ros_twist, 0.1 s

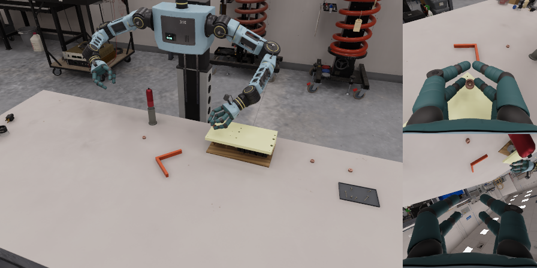R 482 -231 260, 52 74 -42, -59 67 45, 35, tips 18 -26 131, 19 25 131, -19 25 131, -19 -25 131. L 501 335 158, 62 -63 -47, -71 -71 2, 2, tips 18 11 128, 19 -6 127, -19 -14 130, -19 15 130. Base. Camera 1589 687 929, -76 -28 -59, -35 94 0

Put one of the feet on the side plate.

right_twist: {linear: {x: 0.000, y: 0.000, z: 0.000}, angular: {x: 0.00, y: 0.00, z: 0.00}}
right_gripper: {position: 0.034}
right_thumb: {thumb_x: 0.000, thumb_y: 0.000, thumb_z: 0.000}
right_index: {index_x: 0.000, index_y: 0.000, index_z: 0.000}
right_middle: {middle_x: 0.000, middle_y: 0.000, middle_z: 0.000}
right_ring: {ring_x: 0.000, ring_y: 0.000, ring_z: 0.000}
left_twist: {linear: {x: 0.014, y: -0.008, z: -0.018}, angular: {x: 0.00, y: 0.00, z: 0.00}}
left_gripper: {position: 0.002}
left_thumb: {thumb_x: 0.000, thumb_y: 0.000, thumb_z: 0.000}
left_index: {index_x: 0.000, index_y: 0.000, index_z: 0.000}
left_middle: {middle_x: 0.000, middle_y: 0.000, middle_z: 0.000}
left_ring: {ring_x: 0.000, ring_y: 0.000, ring_z: 0.000}
cmd_vel: {linear: {x: 0.000, y: 0.000}, angular: {z: 0.00}}
